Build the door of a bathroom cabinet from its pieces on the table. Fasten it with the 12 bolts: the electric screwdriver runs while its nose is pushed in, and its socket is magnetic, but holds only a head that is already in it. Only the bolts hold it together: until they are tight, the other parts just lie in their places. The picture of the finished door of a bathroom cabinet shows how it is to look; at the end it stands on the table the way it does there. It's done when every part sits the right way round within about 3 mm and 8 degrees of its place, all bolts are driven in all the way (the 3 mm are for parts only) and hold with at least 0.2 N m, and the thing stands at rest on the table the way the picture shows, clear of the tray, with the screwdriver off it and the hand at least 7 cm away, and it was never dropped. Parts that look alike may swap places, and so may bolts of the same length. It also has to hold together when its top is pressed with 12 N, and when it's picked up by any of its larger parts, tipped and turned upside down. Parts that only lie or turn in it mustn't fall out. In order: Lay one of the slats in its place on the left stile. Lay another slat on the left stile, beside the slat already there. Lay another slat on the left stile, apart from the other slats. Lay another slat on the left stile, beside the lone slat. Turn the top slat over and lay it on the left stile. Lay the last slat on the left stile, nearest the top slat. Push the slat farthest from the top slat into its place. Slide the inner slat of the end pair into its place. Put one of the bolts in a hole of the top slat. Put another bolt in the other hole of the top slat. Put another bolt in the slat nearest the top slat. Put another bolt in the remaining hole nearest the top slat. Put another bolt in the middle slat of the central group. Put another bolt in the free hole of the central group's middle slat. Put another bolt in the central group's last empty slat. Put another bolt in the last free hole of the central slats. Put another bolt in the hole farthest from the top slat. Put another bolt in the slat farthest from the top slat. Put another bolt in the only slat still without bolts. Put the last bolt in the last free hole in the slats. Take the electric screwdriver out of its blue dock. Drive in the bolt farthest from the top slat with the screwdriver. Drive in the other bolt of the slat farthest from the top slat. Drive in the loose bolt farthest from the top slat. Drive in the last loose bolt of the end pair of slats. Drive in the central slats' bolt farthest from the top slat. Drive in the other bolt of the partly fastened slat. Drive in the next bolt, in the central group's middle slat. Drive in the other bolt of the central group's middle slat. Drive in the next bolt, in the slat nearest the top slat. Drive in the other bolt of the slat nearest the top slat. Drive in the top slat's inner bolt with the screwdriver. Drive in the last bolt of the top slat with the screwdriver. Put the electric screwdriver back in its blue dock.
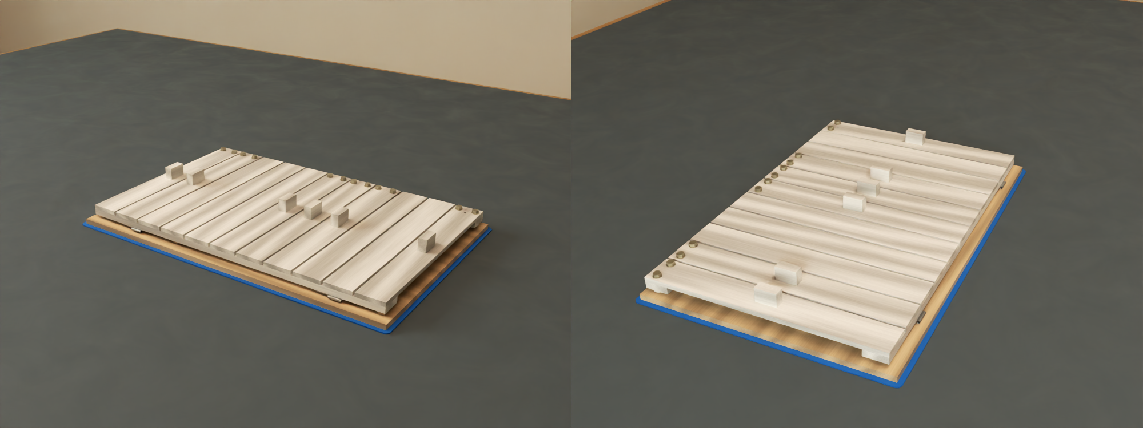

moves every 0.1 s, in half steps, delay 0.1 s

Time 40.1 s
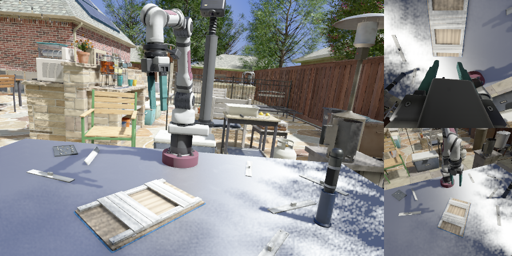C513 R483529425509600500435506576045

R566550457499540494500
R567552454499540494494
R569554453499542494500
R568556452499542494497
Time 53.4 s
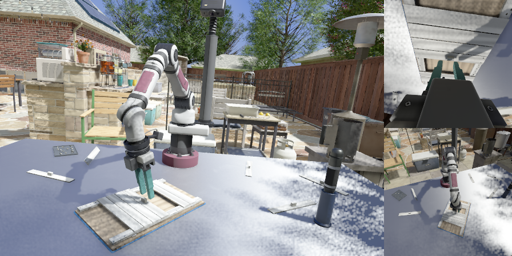C513 R478590412515597517425501566027

R586464510496474500500
R596470514494470501500
R601476516494468501500
R604480517493468499500
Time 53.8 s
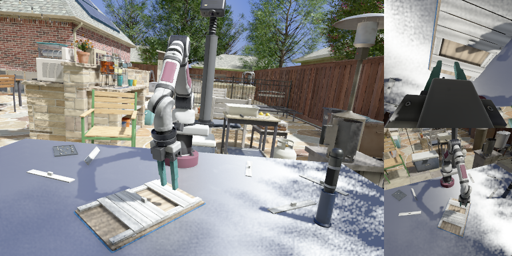C513 R496583414511598515413502550031

R606484516495468498500
R606486516496468500500
R608492515494468501503
R607496513493466499500
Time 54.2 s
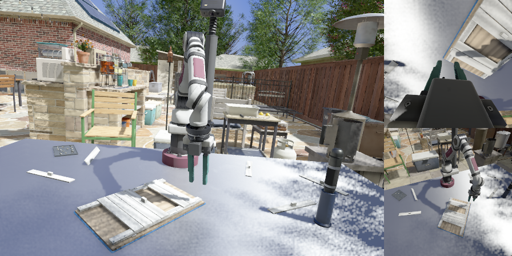C513 R518580418507599513404503529031

R609502512493466499500
R610506510493468499496
R608510510493470499500
R607512509493470499500
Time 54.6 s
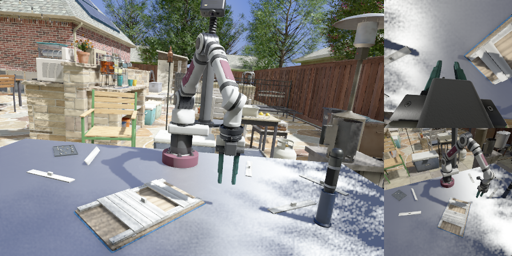C513 R540580420503600509400503506030

R609516508493470499500
R609520508493470499500
R607524509495472498500
R606528511495472498500
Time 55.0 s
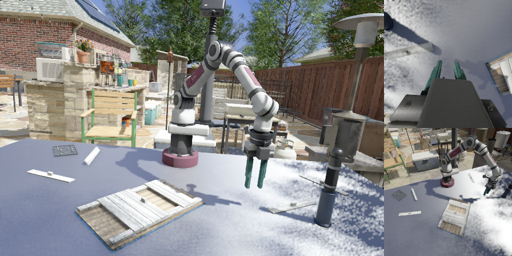C513 R562584422501600505401501485030

R604530512493474499500
R605530514493474499500
R597530515495476498500
R588530515495480498500
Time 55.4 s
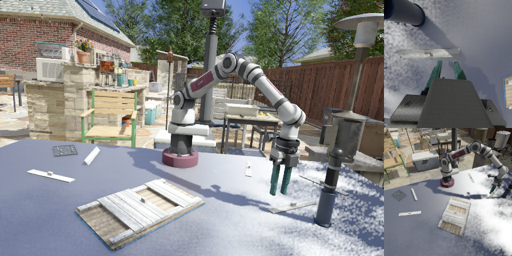C513 R582590425499600501406500467030

R569524513497484497500
R548518509497488497500
R527510506
hold
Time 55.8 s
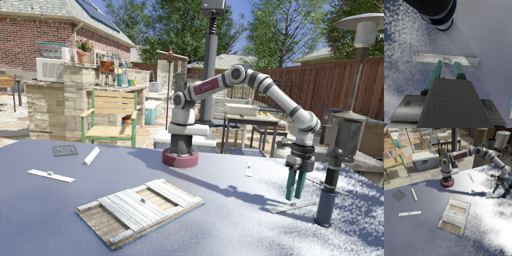C513 R595594427500600499409499458030

R502502499
hold
hold
hold
hold
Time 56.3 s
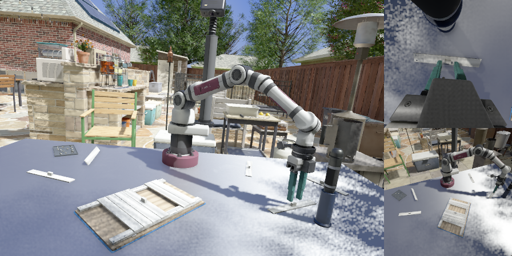C513 R595594427500600498409500458030

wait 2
R500502500
R500506500
R500512500
R502518499
R502520499
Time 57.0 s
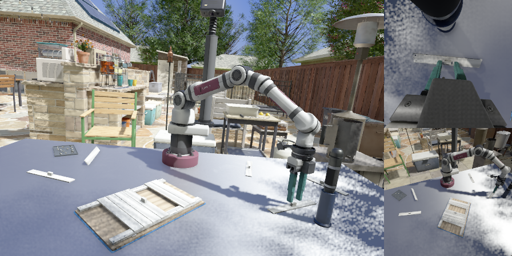C513 R595595427500600499409500458030

R500518500
R499514503
R501508502
R500504500
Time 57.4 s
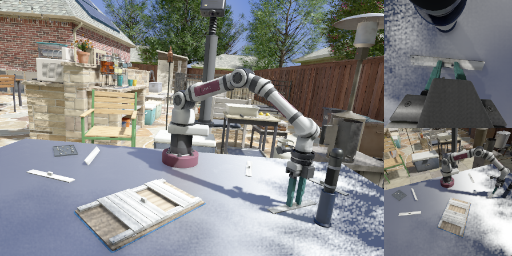C513 R596599427500600499409500458030

hold
R500500500500500500470
hold
hold
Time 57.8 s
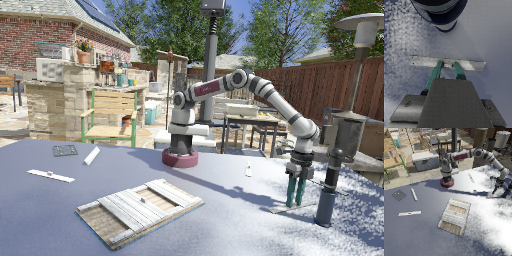C513 R596600427500600499409500458028

hold
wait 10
R500498500
R496492500
R488482499500496500500
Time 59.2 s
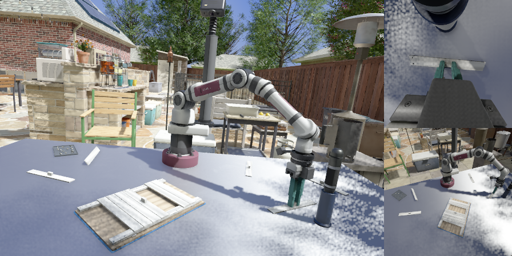C513 R596600427500600499409500458017

R472472495500488500500
R452464491501480502500
R429462488501472502500
R412464489501466502500
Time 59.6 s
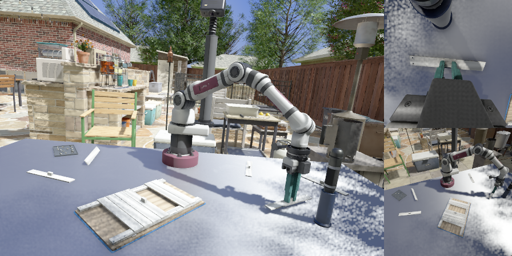C513 R590594426501600498413500451017

R403466489501462502500
R401470490501460502500
R403476493502460504500
R405478494500460504500
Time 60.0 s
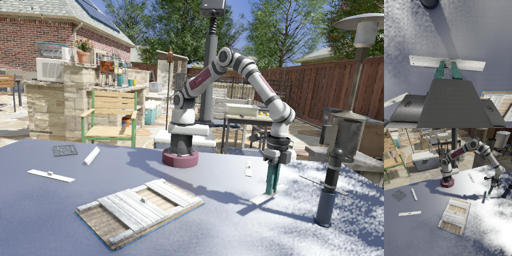C513 R572587424502600498428500430017

R408480495499458503500
R411480496501458502500
R411484498502458504500
R413486497502460504500
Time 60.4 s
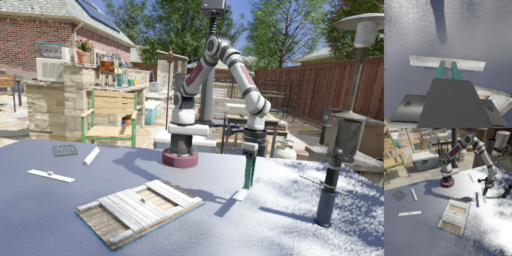C513 R553583423502600498451500413017

R413490497501460502500
R418492498501460502500
R420494497499458503500
R421496496499458503500
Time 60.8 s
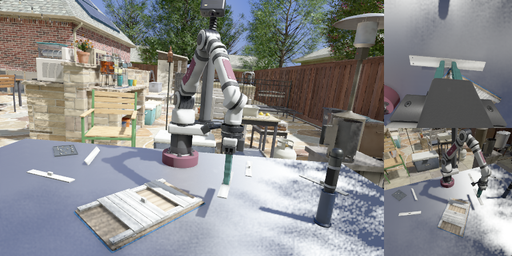C513 R536581423502600499478500403017

R423500495501458502500
R424502493501458502500
R424504493499458503500
R424506493499460503500
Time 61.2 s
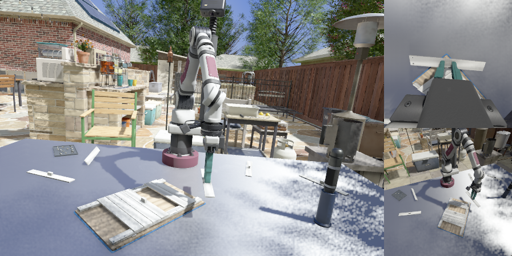C513 R521580422502600500507500400017

R426510492499460503500
R426514492501460502500
R425514490501458502500
R425516490499458503500
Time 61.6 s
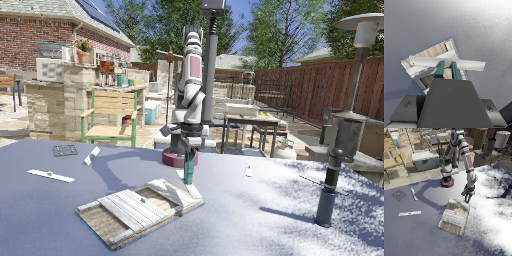C513 R506582420502600500535499406017

R425518490498458501500
R427522489498460501500
R431526489499464503500
R439530492499468503500
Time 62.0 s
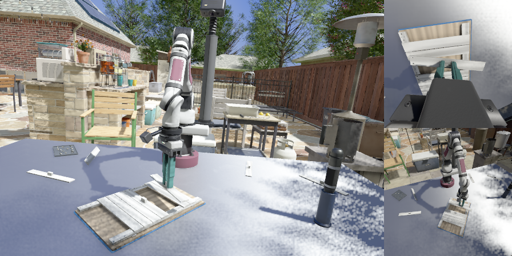C513 R491586419502600500560499420017

R456530496501478502500
R472528497501486502500
R486522498
R495514498
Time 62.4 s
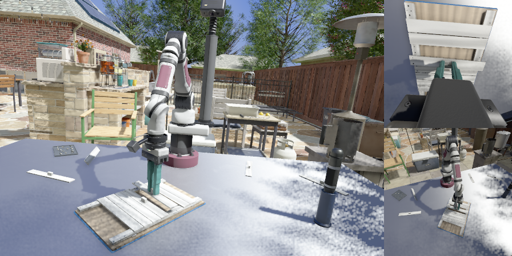C513 R481592418501600501573500432017

R500506500
R500502500
hold
hold
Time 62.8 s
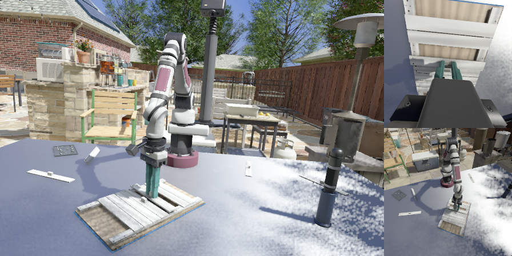C513 R481594417500600501573500432017

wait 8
R500502500
R502504499499498498500
R502508499
R500510500
R500510500
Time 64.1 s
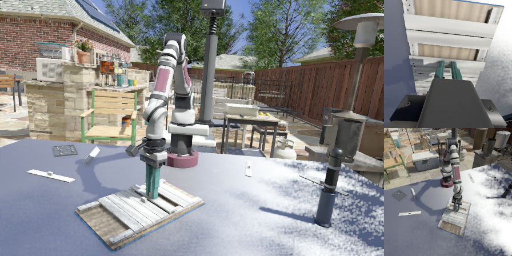C513 R481595417501600500574499433017

R500508500
hold
R500504500
hold
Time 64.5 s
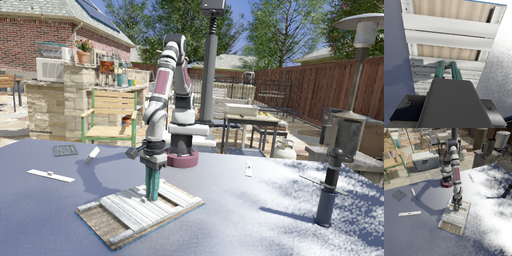C513 R481596417501600500574499433017

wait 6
R500502500500500500515
R500502500500500500510
hold
hold
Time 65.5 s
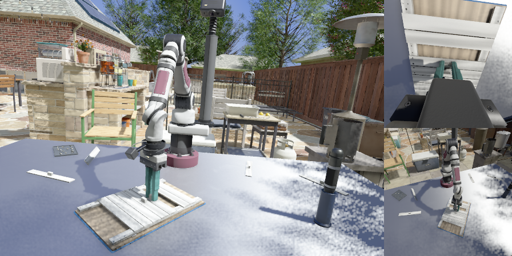C513 R481596417501600501574499432025

hold
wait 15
R500498500
R500494500
R502486499
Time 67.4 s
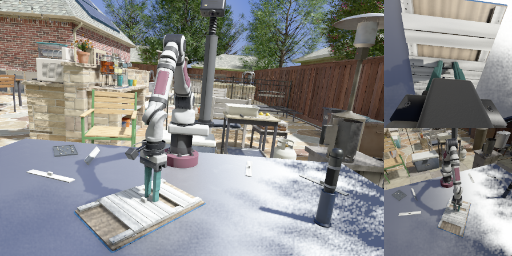C513 R481596417501600500574499432027

R512478501502502499500
R527470506504506500500
R550466513507510501500
R569466522507512501504
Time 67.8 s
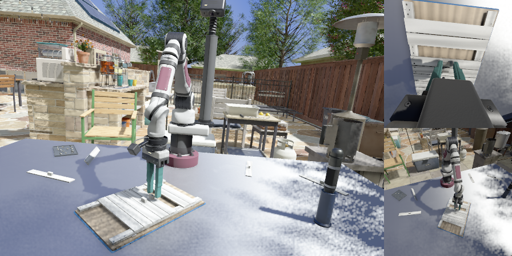C513 R483592418501600502572500431027

R583472528509516500500
R593476535512518501500
R595478540512520503497
R596480547511520504500
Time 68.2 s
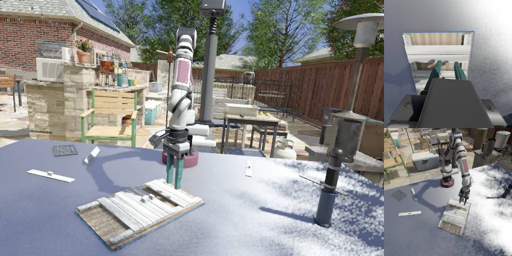C513 R499586423500600507565505424031

R594482552511522504500
R593486555510522507500
R590488558508522507500
R585490562506522508500
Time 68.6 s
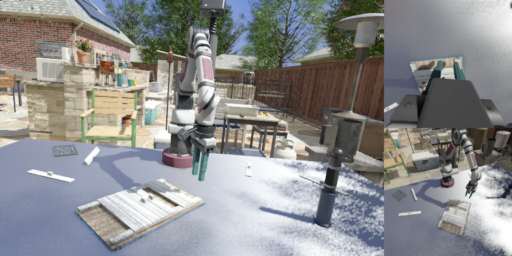C513 R518582433497599513552513416028

R582490566504524509505
R581494569502524510500
R579496572500524511500
R575500574498524510500
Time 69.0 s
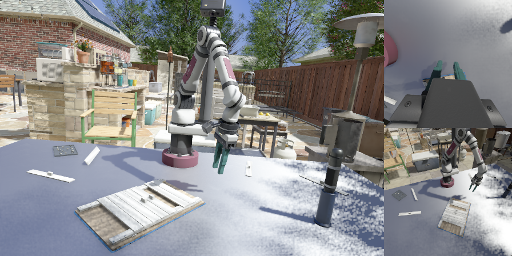C513 R535580446491598516537518409030

R573504574494524507497
R572506577494526505500
R569508579491526504500
R565512580490526502500
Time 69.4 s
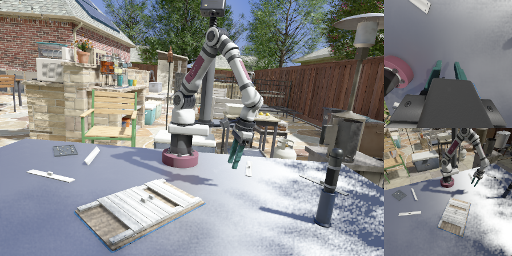C513 R550580461487598513520515403030

R564516583488526499500
R563520586489526496500
R559522587490526493500
R556524589491526491500
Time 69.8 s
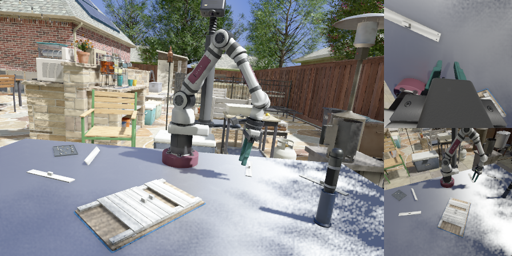C513 R563583477487599506503506400030

R551528589492526488500
R547530590494524487500
R539530586496522486500
R530526576499520487500
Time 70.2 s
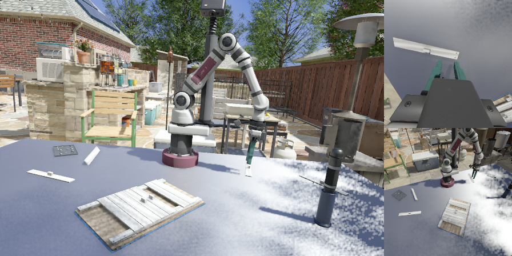C513 R573589495494600500485499401030

R521522556500514491500
R515518539501510493500
R509510520
hold
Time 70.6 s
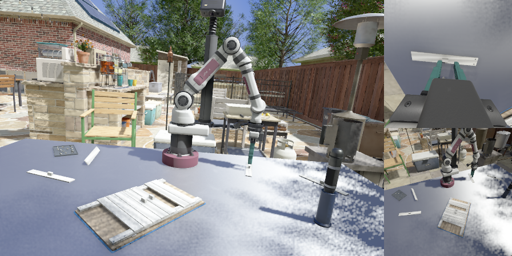C513 R578593507500600498475499403030

R501500502
hold
hold
hold
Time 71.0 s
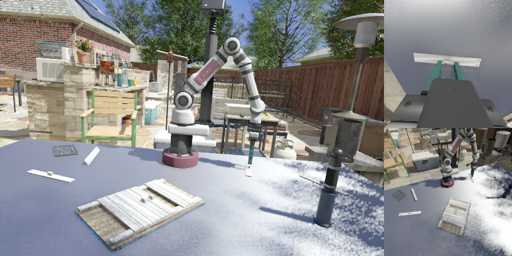C513 R579594508501600499474499403030

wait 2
R500502500
R500504500
R500508500
R500514500
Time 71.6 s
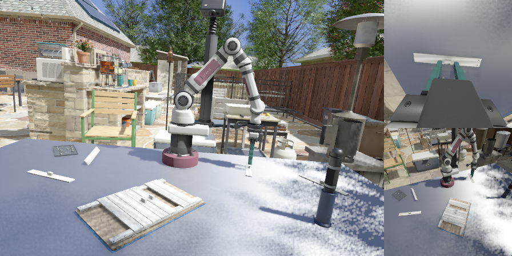C513 R579594508501600499474500403030

R501518502
R501520502
R498518501
R500514500
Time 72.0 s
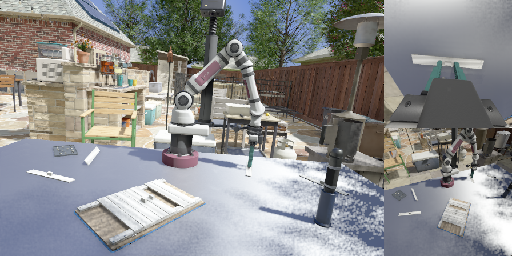C513 R579598508501600499474500403030

R500508500
R500504500
hold
hold
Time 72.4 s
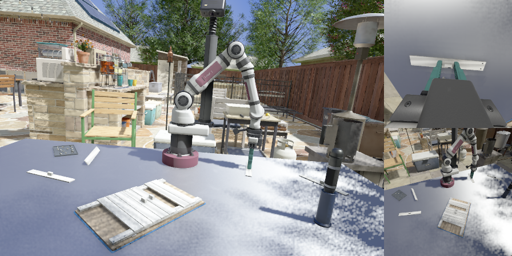C513 R579600508501600499474500403030

R500500500500498500470
hold
R500500500500500500500
hold
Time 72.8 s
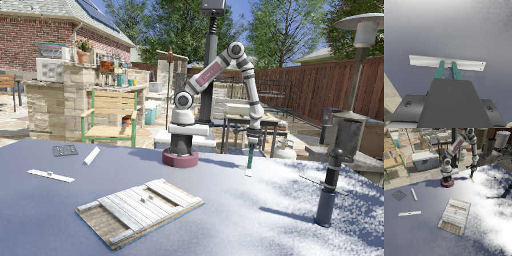C513 R578600508501600499475500403017

hold
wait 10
R501494497
R499486494500502500500
R494476483500508500500
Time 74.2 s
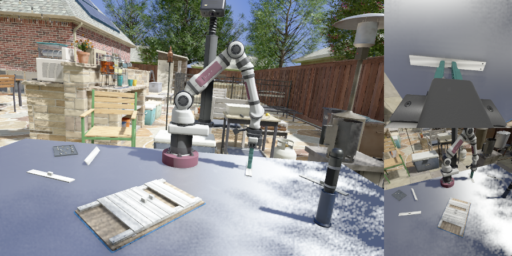C513 R579599508501600499474500403017

R487470466500516500500
R481464443500524500500
R472464423499532503500
R465468408499536503500
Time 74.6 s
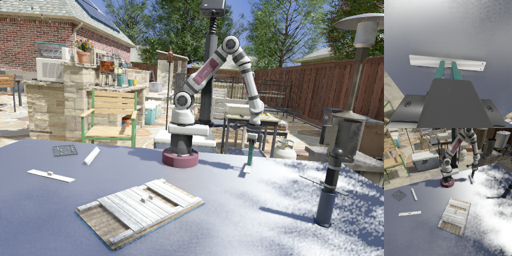C513 R576592500502600500462501407017

R463472403498538501500
R459476400496538502500
R457480399496536502500
R451482401497534503500
